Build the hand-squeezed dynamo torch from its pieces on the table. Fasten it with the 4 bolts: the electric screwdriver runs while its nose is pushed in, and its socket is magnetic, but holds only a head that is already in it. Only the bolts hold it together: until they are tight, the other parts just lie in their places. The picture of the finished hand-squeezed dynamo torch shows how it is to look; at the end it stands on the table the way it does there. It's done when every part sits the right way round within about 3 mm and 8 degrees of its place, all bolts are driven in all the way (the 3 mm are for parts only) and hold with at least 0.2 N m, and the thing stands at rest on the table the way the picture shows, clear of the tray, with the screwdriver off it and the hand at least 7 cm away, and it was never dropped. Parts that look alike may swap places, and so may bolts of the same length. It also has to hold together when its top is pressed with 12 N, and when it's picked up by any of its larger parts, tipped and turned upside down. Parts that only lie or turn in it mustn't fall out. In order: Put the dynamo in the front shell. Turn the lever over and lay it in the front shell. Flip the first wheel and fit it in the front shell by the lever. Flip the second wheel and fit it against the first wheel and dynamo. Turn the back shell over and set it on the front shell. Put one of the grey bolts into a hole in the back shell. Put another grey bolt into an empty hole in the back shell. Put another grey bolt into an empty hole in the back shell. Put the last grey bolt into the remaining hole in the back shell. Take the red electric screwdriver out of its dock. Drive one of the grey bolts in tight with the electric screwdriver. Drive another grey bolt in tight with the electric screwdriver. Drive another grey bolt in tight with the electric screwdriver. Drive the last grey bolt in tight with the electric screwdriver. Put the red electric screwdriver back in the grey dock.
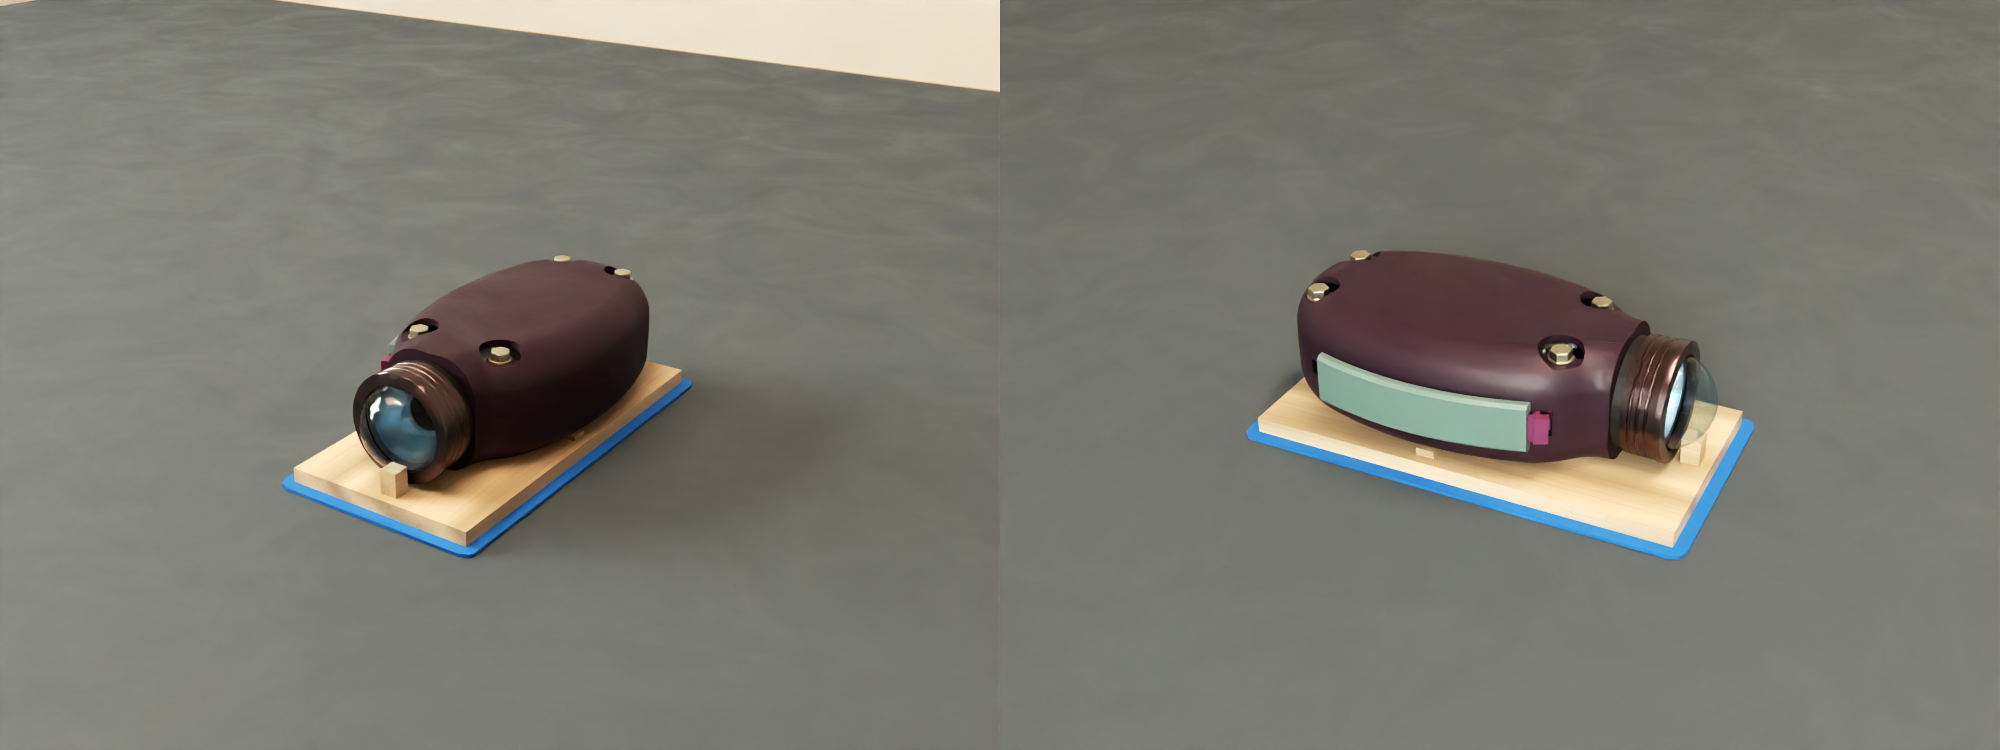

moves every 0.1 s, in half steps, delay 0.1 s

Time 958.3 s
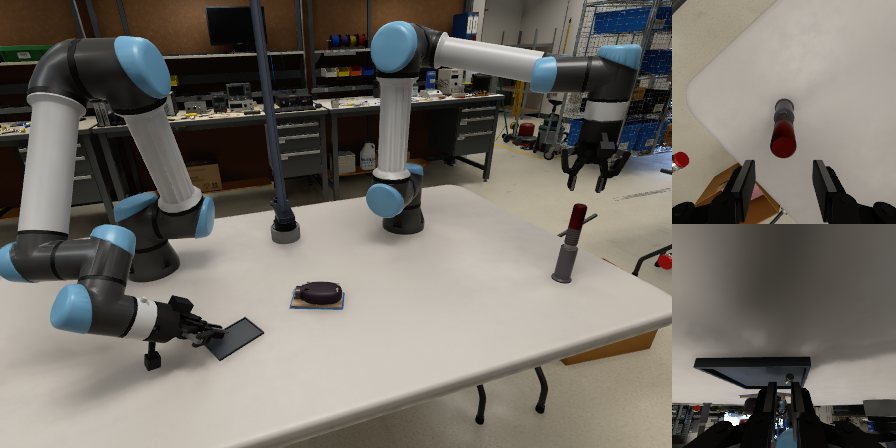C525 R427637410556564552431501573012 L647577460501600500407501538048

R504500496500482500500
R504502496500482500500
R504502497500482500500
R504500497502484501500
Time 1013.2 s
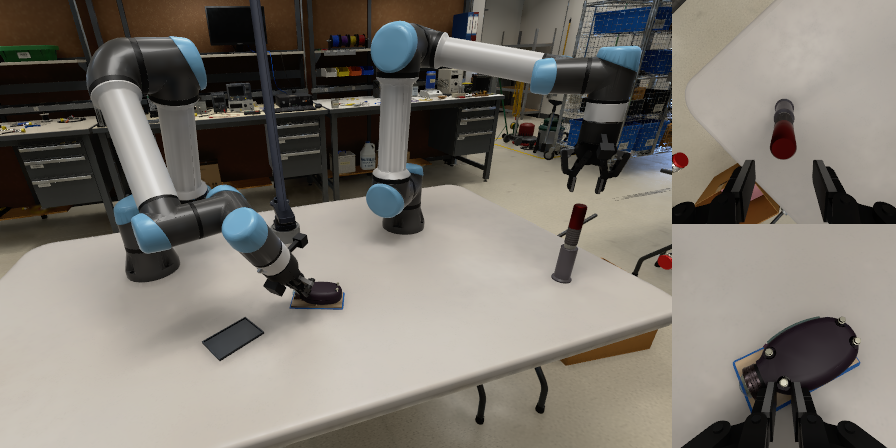C525 R473630438529583547585500448013 L647579460501600500407501538048

L500542500
L500548500
R500498500 L500548500
R500492500 L500550500
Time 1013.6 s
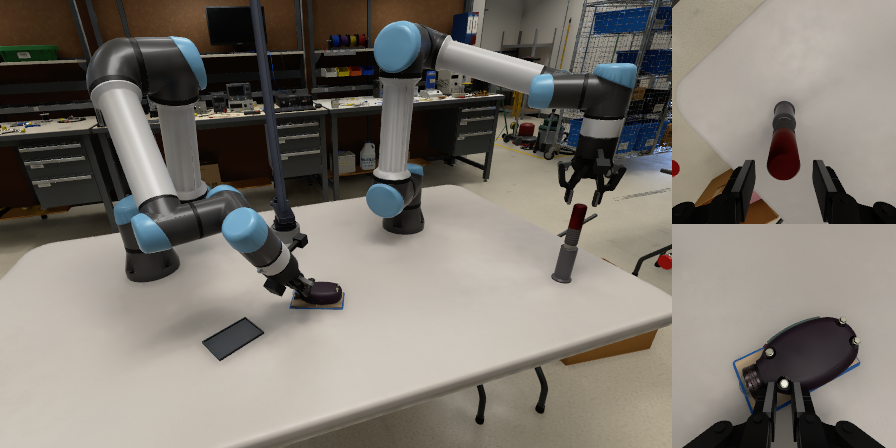C525 R473630438529583548585500448012 L647589459500600500407500538048

R499484497 L500548500
R495470491 L500546500
R488462479 L500538500
R475464456 L498528499
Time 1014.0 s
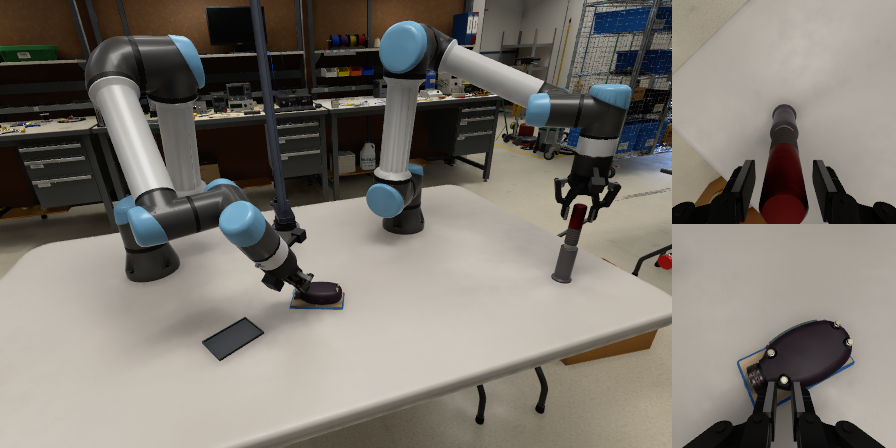C525 R472624436529583547585500448012 L647599460500600500407500538048

R460472436 L500516500
R452478425 L500506500
R449480419 L500502500
R448480416
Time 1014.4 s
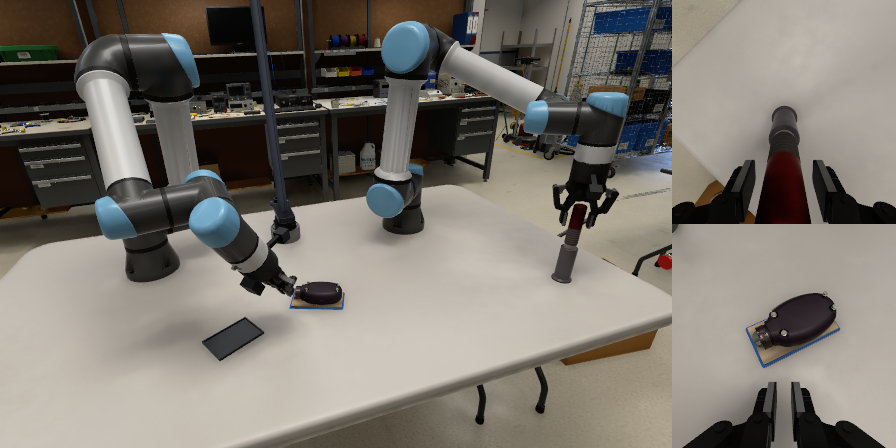C525 R463619422530583547585499448012 L647601459501600500407501538048

R449482419
R450482417
R450480417
R449480419
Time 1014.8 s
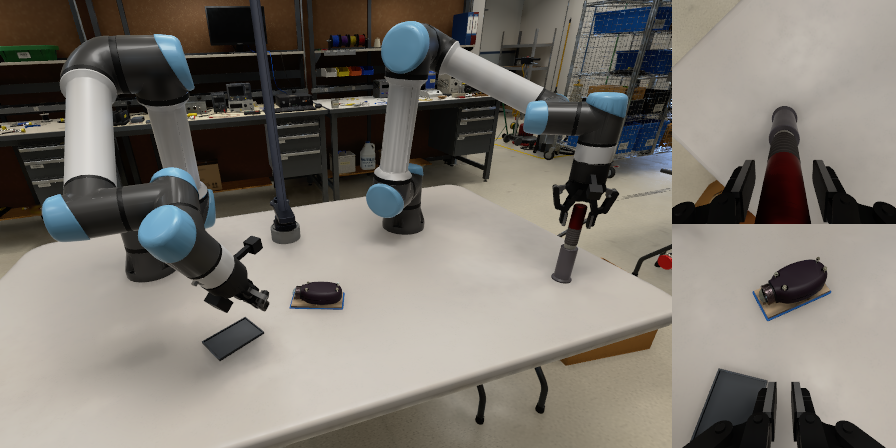C525 R451614402530583547585499448012 L647601459501600500407501538048

R454484426
R467488446
R480492468 L500500500500500500460
R491496487 L500500500500500500460
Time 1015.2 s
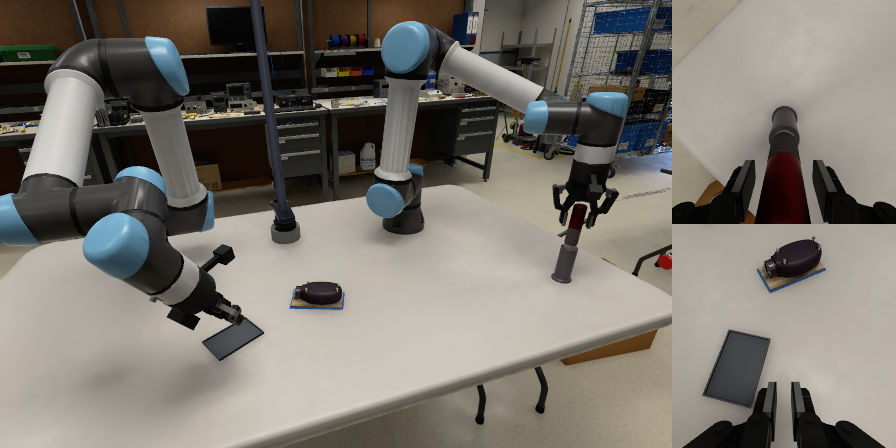C525 R443611390530583548585500448012 L647601459501600500407501538043

L500500500500500500460
L500500500500500500490
L500500500500500500490
L500500500500500500490
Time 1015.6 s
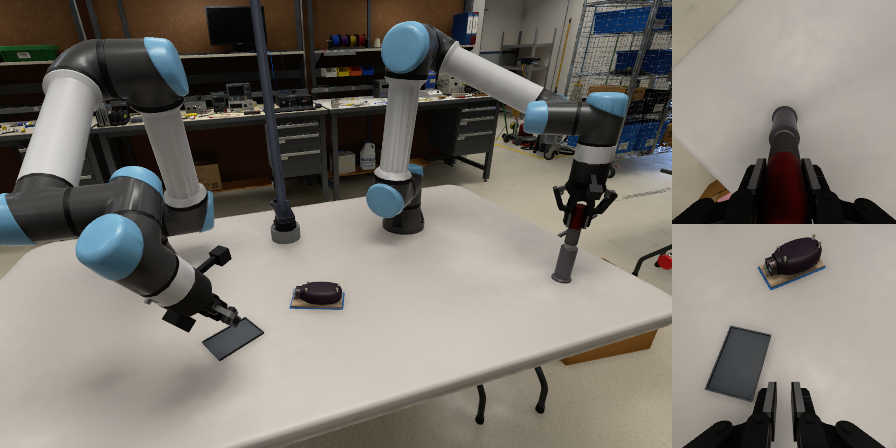C525 R443611390529583548585500448012 L647601459501600500407501538030

R501500498
hold
hold
hold
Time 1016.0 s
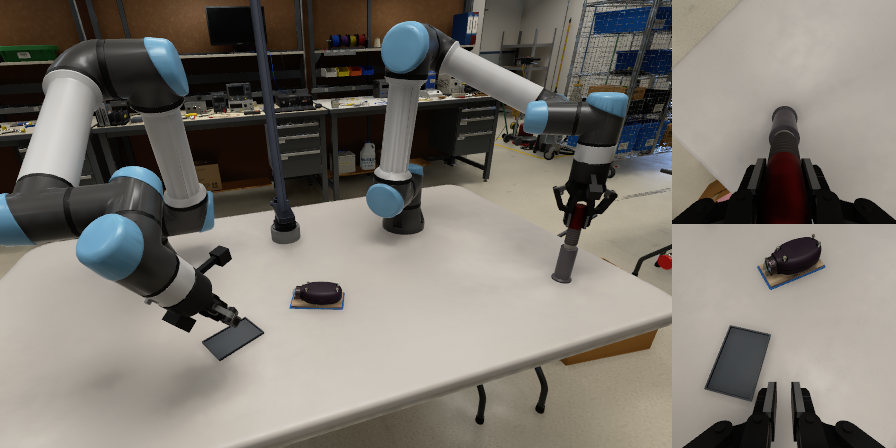C525 R443611390529583548585500448012 L647601459501600500407501538030

hold
hold
hold
hold
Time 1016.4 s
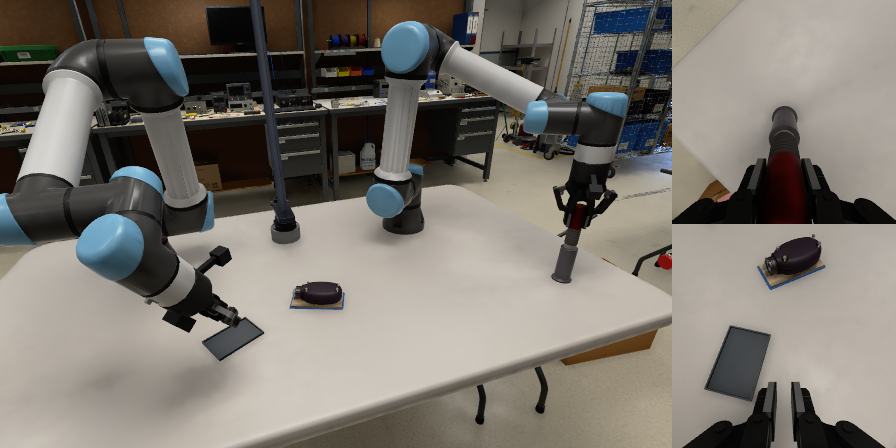C525 R443611390529583548585500448012 L647601459501600500407501538030

hold
hold
hold
hold
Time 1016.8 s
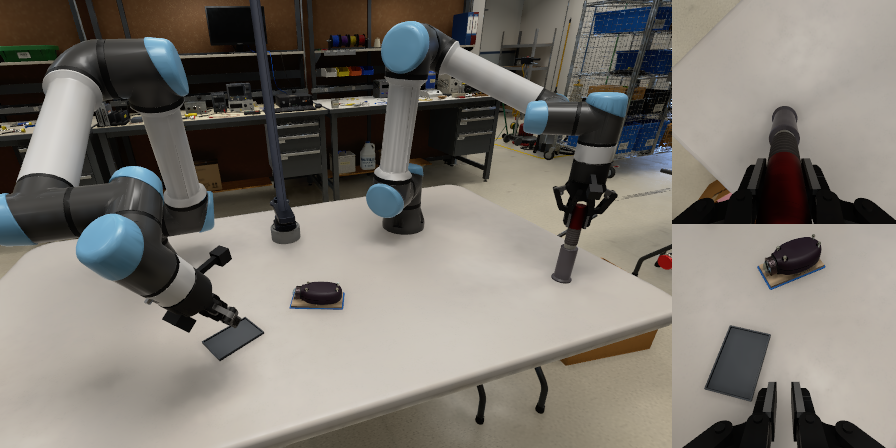C525 R443611390529583548585500448012 L647601459501600500407501538030

hold
hold
hold
hold
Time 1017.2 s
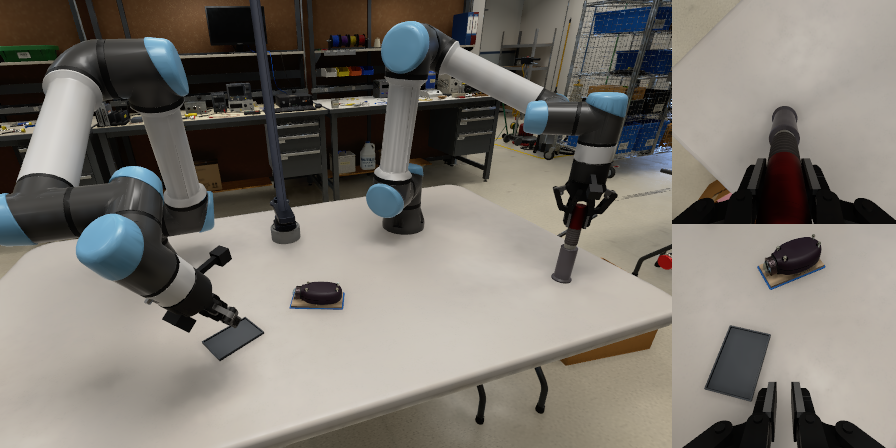C525 R443611390529583548585500448012 L647601459501600500407501538030

L500498500
L500494500
L500486500
L500476500
